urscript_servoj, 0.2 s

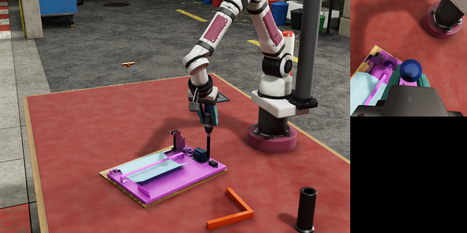R joints -24 27 106 -36 87 138, 276 73 918, -32 -34 -88, -72 70 0, 30. Camera 795 1218 1456, -31 -87 -38, -94 34 -2
servoj([-0.4117, 0.4748, 1.8504, -0.6342, 1.5229, 2.4068])
rq_move(160)

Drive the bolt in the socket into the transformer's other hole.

servoj([-0.4145, 0.4835, 1.8393, -0.6454, 1.5331, 2.4102])
rq_move(255)
